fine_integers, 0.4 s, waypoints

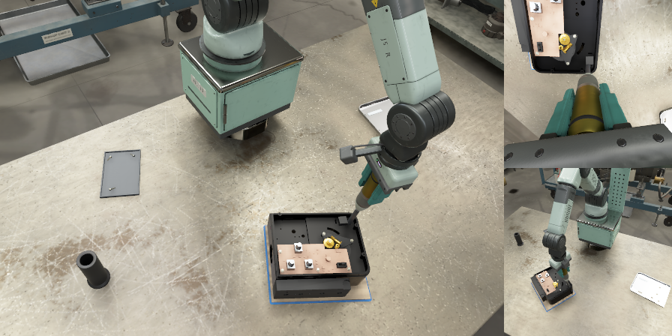R 482 -10 216, -5 5 -100, -95 31 7, 34. Camera 662 -489 829, -46 40 -80, 57 82 8
48216,-981,21584,18312,-25323,-1156,3354

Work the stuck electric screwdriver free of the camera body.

47849,-992,20586,18268,-25141,-1235,2373
